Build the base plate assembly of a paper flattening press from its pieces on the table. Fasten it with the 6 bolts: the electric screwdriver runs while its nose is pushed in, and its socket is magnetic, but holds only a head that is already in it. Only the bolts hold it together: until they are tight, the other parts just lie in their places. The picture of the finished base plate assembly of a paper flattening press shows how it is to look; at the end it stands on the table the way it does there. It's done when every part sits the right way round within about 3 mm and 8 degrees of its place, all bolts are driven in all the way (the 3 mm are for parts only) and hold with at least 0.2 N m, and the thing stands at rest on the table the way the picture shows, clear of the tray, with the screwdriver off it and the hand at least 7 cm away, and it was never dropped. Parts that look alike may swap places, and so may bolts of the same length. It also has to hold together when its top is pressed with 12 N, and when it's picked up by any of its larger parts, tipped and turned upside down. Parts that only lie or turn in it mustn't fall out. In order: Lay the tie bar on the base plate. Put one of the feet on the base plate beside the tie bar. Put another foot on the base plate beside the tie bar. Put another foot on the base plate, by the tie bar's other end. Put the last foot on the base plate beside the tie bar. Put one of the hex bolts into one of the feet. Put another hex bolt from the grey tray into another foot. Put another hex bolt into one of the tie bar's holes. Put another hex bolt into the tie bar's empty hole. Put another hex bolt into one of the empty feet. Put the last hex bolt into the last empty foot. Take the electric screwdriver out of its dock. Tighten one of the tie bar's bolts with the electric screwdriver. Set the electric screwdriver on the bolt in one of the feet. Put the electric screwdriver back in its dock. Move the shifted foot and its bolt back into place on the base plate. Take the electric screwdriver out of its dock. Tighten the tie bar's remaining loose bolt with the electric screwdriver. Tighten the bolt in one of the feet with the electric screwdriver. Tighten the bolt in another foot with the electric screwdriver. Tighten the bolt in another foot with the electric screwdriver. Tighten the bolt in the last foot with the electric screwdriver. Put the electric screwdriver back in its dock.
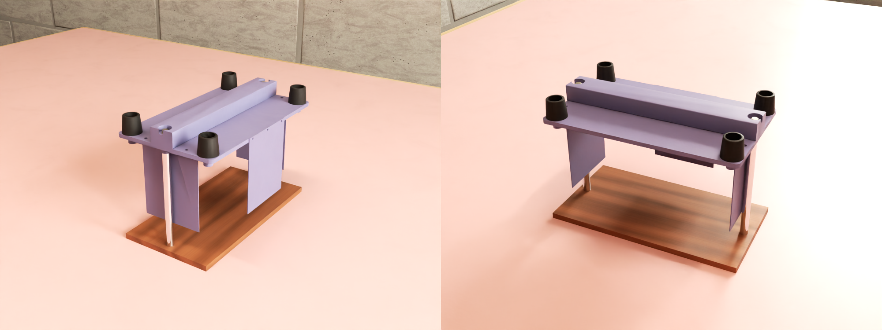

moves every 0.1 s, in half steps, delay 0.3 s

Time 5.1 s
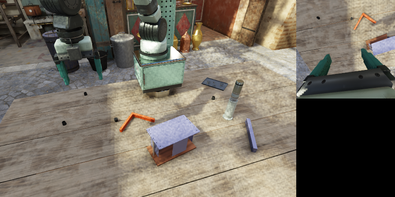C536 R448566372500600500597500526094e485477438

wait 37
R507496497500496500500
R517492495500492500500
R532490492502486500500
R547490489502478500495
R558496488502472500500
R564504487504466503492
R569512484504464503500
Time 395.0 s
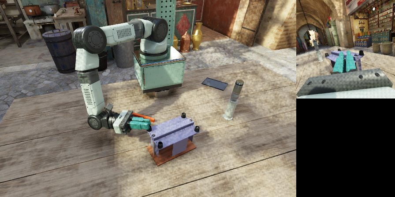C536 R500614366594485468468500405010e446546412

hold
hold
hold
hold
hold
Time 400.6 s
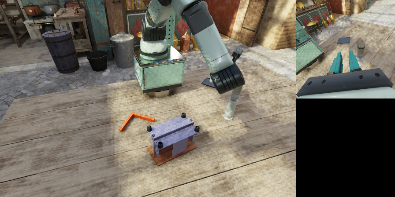C536 R580586404534547581592500461022e523504405

R535506556485466503503
R533508558485466501500
R529510557486466499504
R528512561486466499500
R526512563484466499500
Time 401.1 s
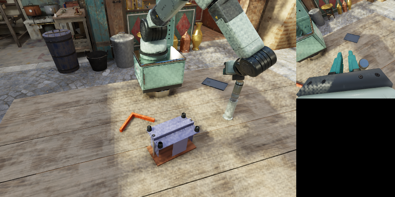C536 R590588420505559580600500494020e538501412

R520512559484466497500
R518512559487466495500
R518516559487466495500
R516520561487464493505
R514520562487464493500
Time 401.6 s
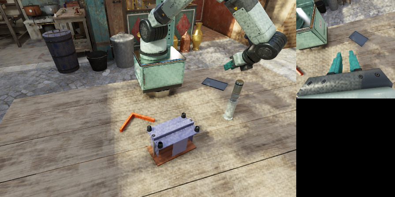C536 R597591436481570569596500526024e550498421

R512520560487468493503
R510520561488466491500
R508522561488466489500
R504524558490466490500
R502526560490466490500
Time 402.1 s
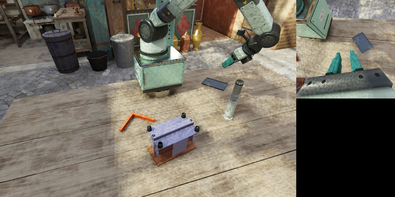C536 R601596453466579550583500556027e560497432

R499528561490466488500
R496530556492466488503
R492534558492466488500
R490540557493466486500
R490546559493466486500
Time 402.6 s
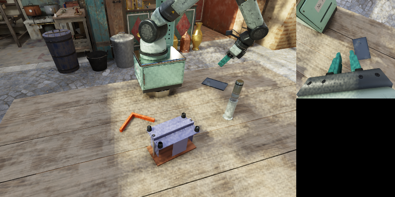C536 R602603470461587529560500580027e568495443

R490554557495466487500
R489564555497468487500e535524540
R485572552497470487505
R488580547499474487500
R492588539500478490500
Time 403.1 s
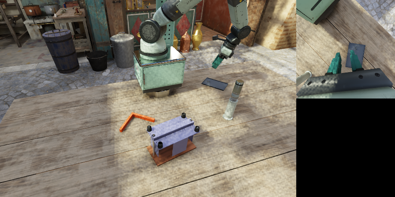C536 R600616486465593511530500596030e575497456

R494586529499484494497
R495570515499492496500
R497550505
R500530500500498498500
R502514500
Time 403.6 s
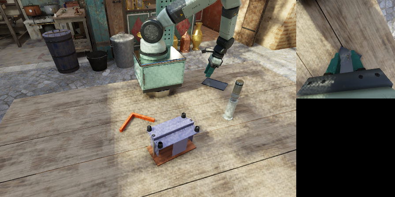C536 R597640498473596502506500600034e589512470

hold
hold
hold
hold
hold
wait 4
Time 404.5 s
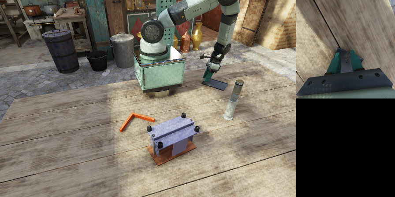C536 R597646498474597502505500600032e590515471

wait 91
R500500500500500500493
R500502498
R500504498500500500479
R502504498
R505506497500500500492
R507508497
R504508499
R504508499
R502508498
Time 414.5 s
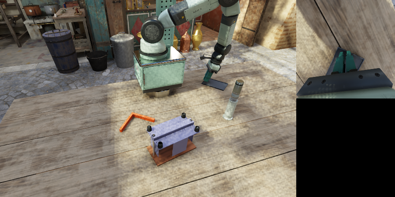C536 R597647498474596502505500600010e591516471

R502506498
R502506500
R502506500
R500500500
hold
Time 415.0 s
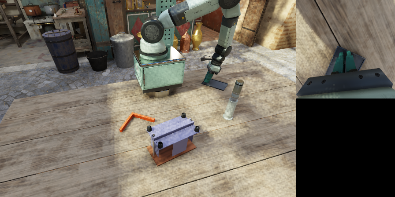C536 R598649497474597502505500600010e592518471

hold
hold
hold
R500500500500500500490
hold
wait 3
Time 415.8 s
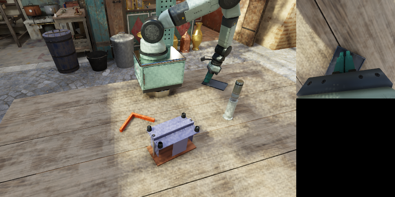C536 R598649497474597501505500600006e592518471

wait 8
R500494500
R500484500
R503464496500502500500
R504444491500504502500
R506424483499508504500
R509408475501514506500
R510408469502518511500
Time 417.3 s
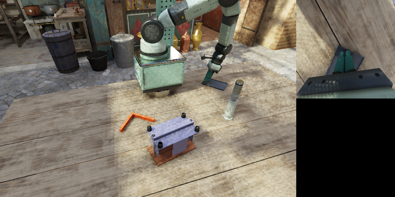C536 R599645497474597502505500600006e590515470

R513412458501524513500
R515420450503530515500
R514428444505532515500
R514436442507532516500
R514448442507534516500
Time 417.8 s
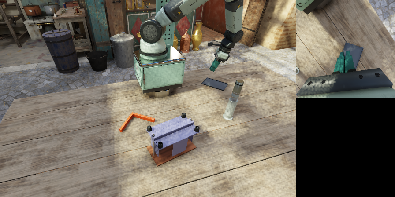C536 R601621489468595506520500598006e579500460

R513454439507536516500
R509458437507534516500
R505460438509532514500
R503462437512534513500
R501466435512534513500
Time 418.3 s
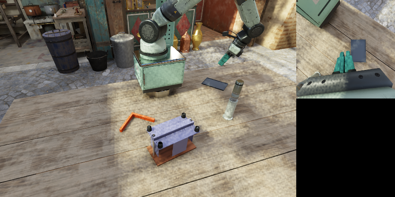C536 R605605473460589523550500586006e571496447

R497470434510534512500
R494472431512534511500
R492476433512534509500
R489480434512534509500e469514451
R488480432514534509500
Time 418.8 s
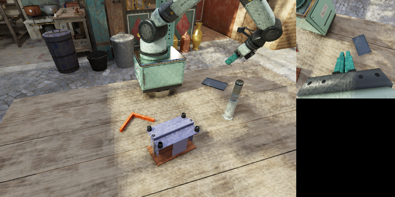C536 R605594454461579547577500564006e563498433

R481480433515534507500
R475484435515534505500
R472486437515534505500
R470486437515534505500
R468488440516532503500
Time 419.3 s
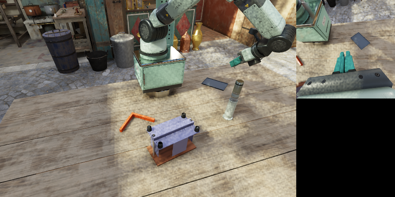C536 R601588435475569567594500535006e553501421

R467490442516532501500
R465492444516534501500
R461494443516534499500
R459492444517532497500
R457490444515534497500
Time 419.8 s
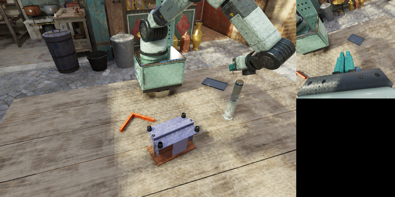C536 R594585420494558581600500507006e544503413

R454492445515534497500
R451496451515534497500
R447498450515534495500
R443498451516534493500
R442498453516534493500
